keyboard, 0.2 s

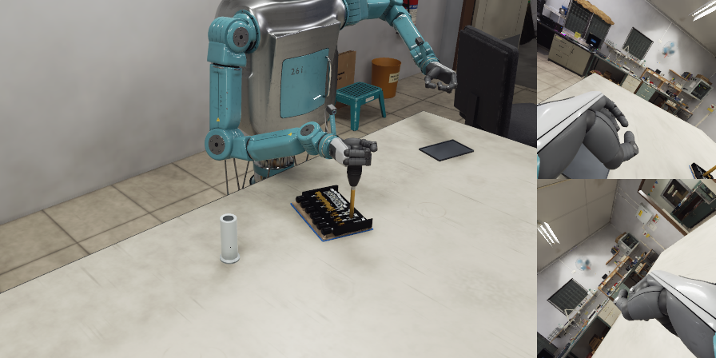R 269 611 1236, 95 -7 -31, -31 -2 -95, 0, tips 36 63 103, 20 34 72, 5 33 71. L 525 623 1717, -46 30 -83, -88 -2 48, 3, tips 17 -34 107, 18 -60 108, 7 -43 74. Base. Camera 823, 0 48 88, 100 0 0

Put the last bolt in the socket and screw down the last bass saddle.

R> f2 w1 middle 0 1 0
